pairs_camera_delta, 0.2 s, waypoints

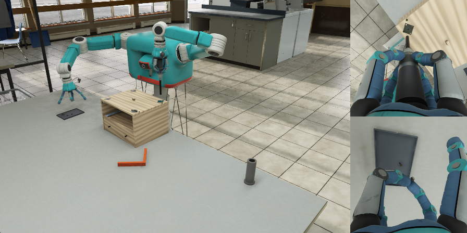R -652 -100 1918, 11 90 42, 23 39 -89, 0, tips 0 -5 111, 76 0 122, 0 6 111, -84 0 118. L -80 -242 1590, -2 91 42, -57 34 -75, 22, tips 0 16 122, 17 0 122, 0 -20 122, -19 0 122. Base. Camera 1588, 0 -90 -43

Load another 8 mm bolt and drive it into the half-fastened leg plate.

R: position x=+18 y=-9 z=-5 rotation rx=+0.0 ry=+7.2 rz=-5.8 thumb thumb_x=+0 thumb_y=+4 thumb_z=-2 index index_x=+0 index_y=+0 index_z=+0 middle middle_x=+0 middle_y=-7 middle_z=-5 ring ring_x=-1 ring_y=+0 ring_z=+0 | L: position x=-28 y=-24 z=+2 rotation rx=+0.6 ry=-0.8 rz=+0.5 grip=-15 thumb thumb_x=-1 thumb_y=-24 thumb_z=-17 index index_x=-34 index_y=+7 index_z=-26 middle middle_x=-5 middle_y=+30 middle_z=-20 ring ring_x=+37 ring_y=+6 ring_z=-29 | base forward=+0 left=+0 turn_left=+0.0
